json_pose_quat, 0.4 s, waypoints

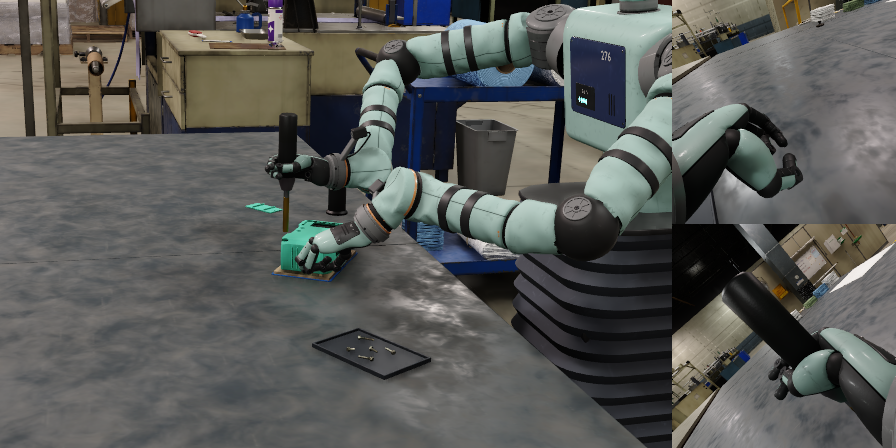R 629 -116 197, 70 72 3, 72 -70 2, 0, tips 13 49 97, 19 39 103, 3 26 98. L 582 34 60, 18 -44 -88, -97 -25 -7, 5, tips 15 -27 90, 15 -52 92, 5 -37 62. Base. Camera 919 1483 566, -24 -93 -27, -97 24 3
{"right": {"position": [0.629, -0.116, 0.197], "rotation": [0.272, -0.640, -0.278, -0.663], "gripper": 0.000, "thumb": [0.013, 0.049, 0.097], "index": [0.019, 0.039, 0.103], "middle": [0.003, 0.026, 0.098]}, "left": {"position": [0.582, 0.034, 0.060], "rotation": [0.120, 0.761, -0.601, 0.212], "gripper": 0.005, "thumb": [0.015, -0.027, 0.090], "index": [0.015, -0.052, 0.092], "middle": [0.005, -0.037, 0.062]}, "base": [0.000, 0.000, 0.000]}

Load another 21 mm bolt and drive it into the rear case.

{"right": {"position": [0.629, -0.117, 0.197], "rotation": [0.273, -0.642, -0.276, -0.661], "thumb": [0.019, 0.065, 0.086], "index": [0.015, 0.025, 0.095], "middle": [0.002, 0.024, 0.097]}, "left": {"position": [0.548, 0.124, 0.043], "rotation": [0.037, 0.914, -0.370, 0.159], "thumb": [0.015, -0.028, 0.090]}}
